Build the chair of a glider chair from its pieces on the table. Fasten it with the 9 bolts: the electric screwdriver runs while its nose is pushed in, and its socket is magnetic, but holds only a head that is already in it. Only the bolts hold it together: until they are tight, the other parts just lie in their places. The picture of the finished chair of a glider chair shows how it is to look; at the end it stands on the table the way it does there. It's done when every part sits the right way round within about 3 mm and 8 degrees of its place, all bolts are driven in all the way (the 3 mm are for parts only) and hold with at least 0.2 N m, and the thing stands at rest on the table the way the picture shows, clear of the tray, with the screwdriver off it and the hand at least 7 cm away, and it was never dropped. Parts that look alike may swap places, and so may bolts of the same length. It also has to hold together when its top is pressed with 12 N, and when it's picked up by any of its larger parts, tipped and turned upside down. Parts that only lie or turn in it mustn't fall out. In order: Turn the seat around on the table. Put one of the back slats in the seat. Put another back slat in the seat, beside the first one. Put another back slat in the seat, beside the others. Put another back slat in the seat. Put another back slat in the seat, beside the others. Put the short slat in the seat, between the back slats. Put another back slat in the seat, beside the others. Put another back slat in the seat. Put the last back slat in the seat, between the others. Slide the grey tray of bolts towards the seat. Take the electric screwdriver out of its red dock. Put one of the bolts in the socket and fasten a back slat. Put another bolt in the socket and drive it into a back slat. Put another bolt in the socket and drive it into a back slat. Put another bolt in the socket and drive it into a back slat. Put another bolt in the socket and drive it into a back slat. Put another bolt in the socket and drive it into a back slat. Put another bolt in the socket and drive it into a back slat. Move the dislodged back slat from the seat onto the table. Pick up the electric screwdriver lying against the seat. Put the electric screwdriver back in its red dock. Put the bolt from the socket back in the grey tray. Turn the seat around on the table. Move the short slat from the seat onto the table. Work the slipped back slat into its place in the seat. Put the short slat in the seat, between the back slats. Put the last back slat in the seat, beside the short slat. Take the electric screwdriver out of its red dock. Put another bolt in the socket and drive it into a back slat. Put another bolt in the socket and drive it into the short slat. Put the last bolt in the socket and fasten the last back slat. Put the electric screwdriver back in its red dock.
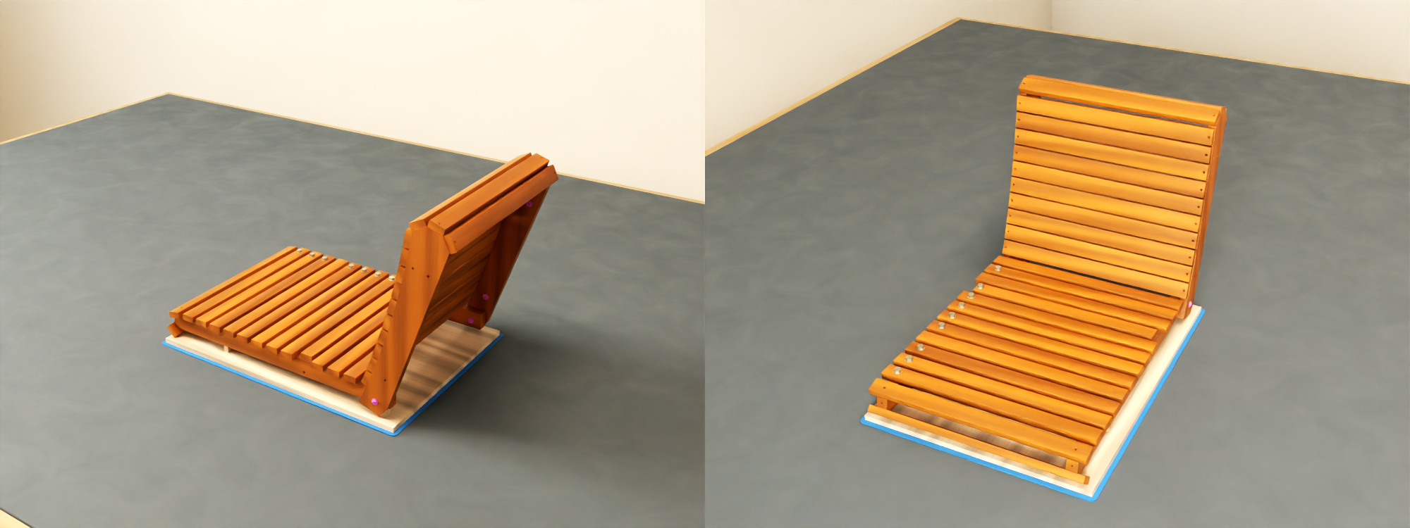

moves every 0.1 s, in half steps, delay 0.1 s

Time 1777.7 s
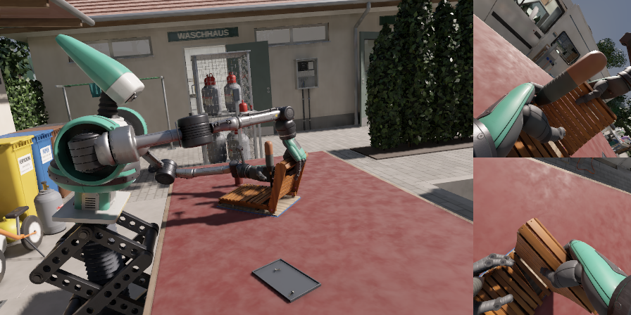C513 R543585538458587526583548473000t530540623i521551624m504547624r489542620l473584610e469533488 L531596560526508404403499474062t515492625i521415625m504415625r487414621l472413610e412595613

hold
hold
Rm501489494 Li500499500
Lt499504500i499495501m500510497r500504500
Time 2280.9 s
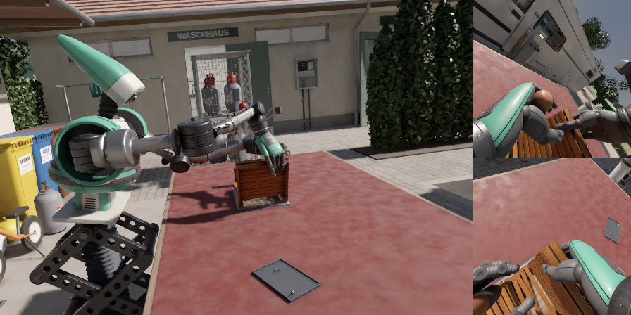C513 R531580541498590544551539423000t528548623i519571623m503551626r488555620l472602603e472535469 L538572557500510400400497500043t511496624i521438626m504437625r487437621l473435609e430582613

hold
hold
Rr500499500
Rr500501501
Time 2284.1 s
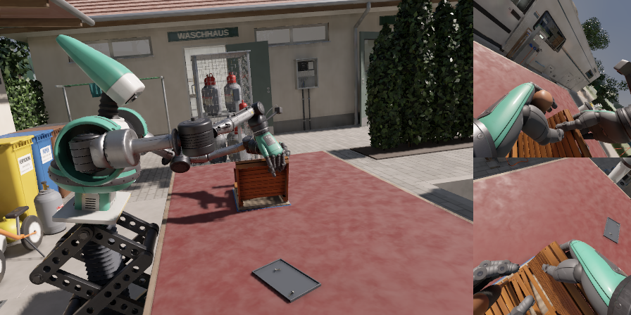C513 R531580541498590544551539423000t528548623i519572623m504551626r488554621l472602603e472535469 L538572557500510400400498500041t512493624i521438626m504437625r487437621l473435609e430582613

Rr500502500
Lt504472501
hold
Rr500497499 Lt504471501
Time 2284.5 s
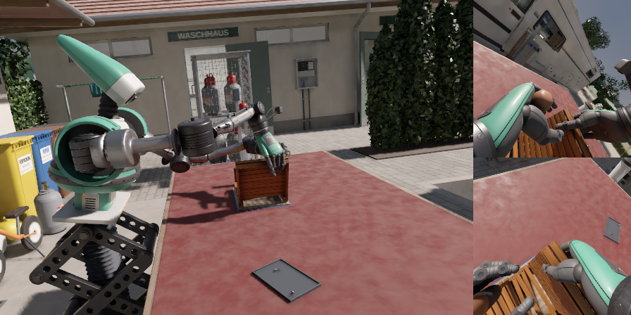C513 R531580541498590544550539423000t528549623i519572623m504552626r488555621l472602603e472535469 L537572557500511401400498500044t511497624i521438626m504437625r487437621l473435609e430582613

hold
L497500483498500496500t503474500
Rr500501500
Rr500503501
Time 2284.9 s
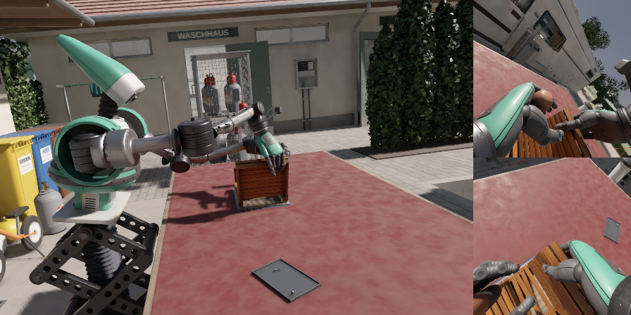C513 R531580541498590544551539423000t528548623i519572623m504552626r488552620l472602603e472535469 L538572557500510401400498499043t511496624i521438626m504437625r487437621l473435609e430582613

Rt494540474r500502501
Rr500499500
Lt501492500
Rr500499500
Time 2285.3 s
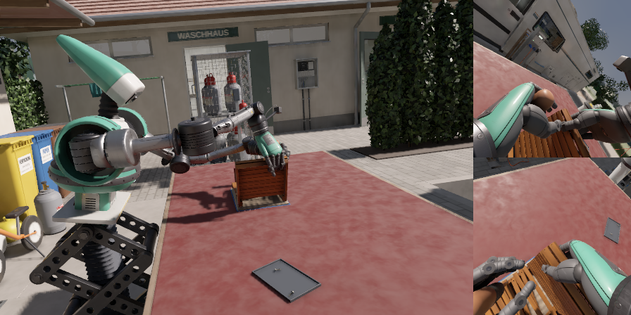C513 R531580543498590544551539423000t528547624i519570623m504551626r488554621l472602603e472535470 L537572556500509400400499500024t514477625i521438626m504437625r487437621l473435609e430583612

Rr500501500
Rr500502501
hold
Rm501486491r500499500
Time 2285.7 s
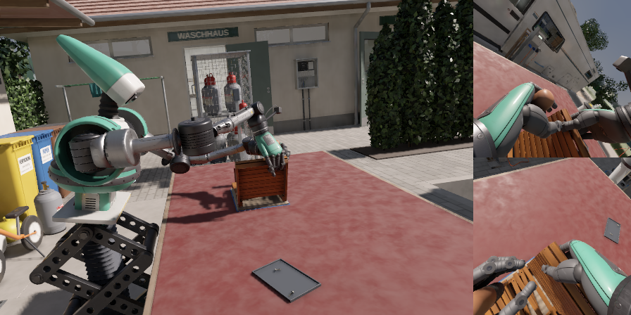C513 R531580543498590544551538423000t528546624i519570623m504550626r488554621l472602603e472535470 L537572556500509400400499500025t514478625i521438626m504437625r487437621l473435609e430583612

Rm502483491r500500499
Rm501484492r500501500
Rr500501500
Rr500497499
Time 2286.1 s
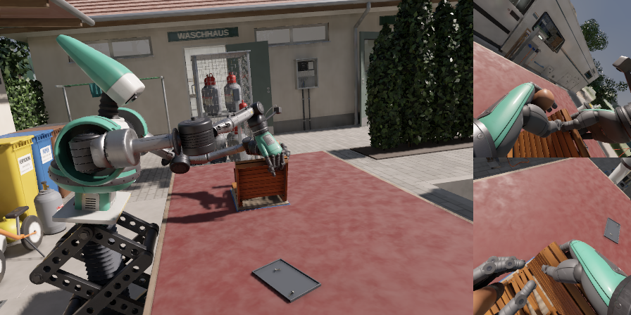C513 R531580543498590543551538423000t528546624i519570623m504550626r488554620l472602603e472535470 L537572556500509400400499500023t515476625i521438626m504437625r487437621l473435609e430583612

Rr500497499
Rr500498499
Rr500502501
hold
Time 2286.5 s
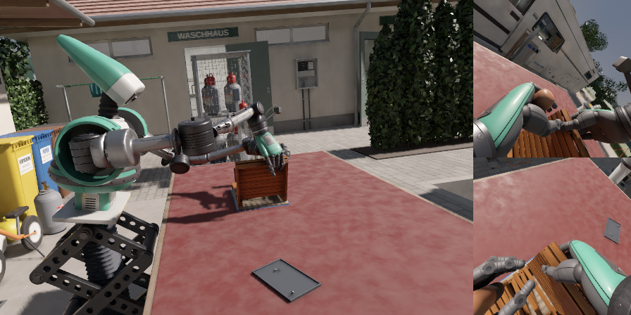C513 R531580543498590544551538423000t528546624i519569623m504550626r488552620l472602603e472535470 L537572556501509400400499499022t515475625i521438626m504437625r487437621l473435609e430583612

Rr500501501
Rm501483491
hold
Rr500502500
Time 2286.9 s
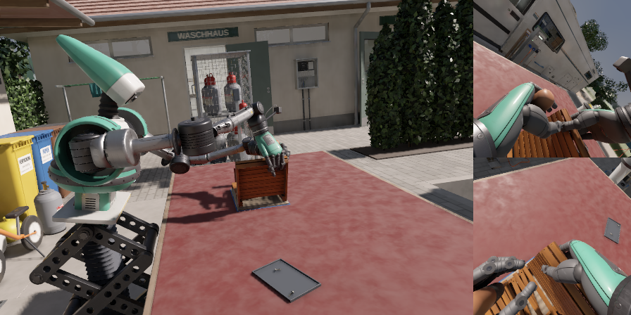C513 R531580543498590544551539423000t529545624i519570623m504551626r488554621l472602603e472535470 L537572556501509400400499499028t514480625i521438626m504437625r487437621l473435609e430583612

hold
Rr500501500
Rm501483491r500497499 L498500489503502499500
L497500486
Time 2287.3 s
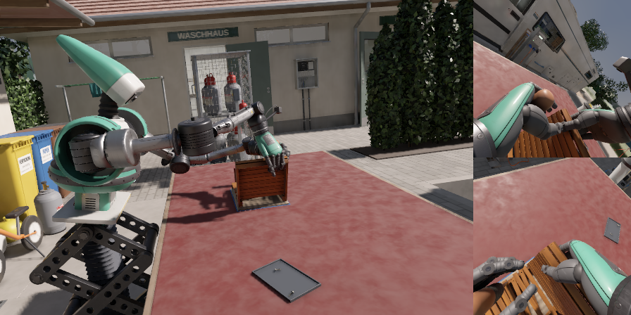C513 R531580543498590544551539423000t528546624i519570623m504551626r488555621l472602603e472535470 L537572556500509400400499499029t514482625i521438626m504437625r487437621l473435609e430583612

L498500484506500499500
Rm501483491r500501500 L498500484
Rm501485491r500502501 L498498484
Rm501483491 L497498486501502498500
